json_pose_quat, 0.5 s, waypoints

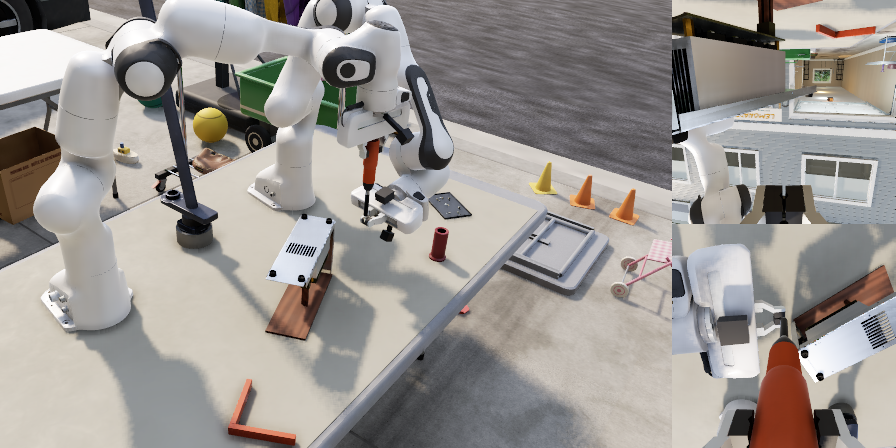R 472 131 389, 1 0 -100, -17 -98 0, 35. L 476 141 195, -16 -97 -19, 99 -17 0, 2. Camera 1164 -1007 1012, -48 70 -53, 80 59 6
{"right": {"position": [0.472, 0.131, 0.389], "rotation": [0.001, 0.996, -0.087, 0.006], "gripper": 0.035}, "left": {"position": [0.476, 0.141, 0.195], "rotation": [0.410, 0.590, 0.498, -0.485], "gripper": 0.002}}

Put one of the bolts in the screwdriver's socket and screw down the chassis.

{"right": {"position": [0.472, 0.131, 0.383], "gripper": 0.000}, "left": {"rotation": [0.411, 0.590, 0.499, -0.484], "gripper": 0.000}}
